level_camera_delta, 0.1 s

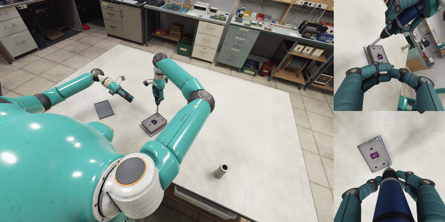R -3 592 630, -1 100 2, -38 -3 92, 27, tips 0 -22 145, 12 21 146, -12 21 146. L -147 610 610, 83 43 -35, 7 -72 -69, 0, tips 0 5 128, 12 -4 130, -12 -3 130. Base. Camera 1530, 6 74 66, 100 -8 0

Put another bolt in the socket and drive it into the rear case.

R501503500500500500485t500531485i500477491m500475489 L500500500t500496498i500503499m500502499 B500500500
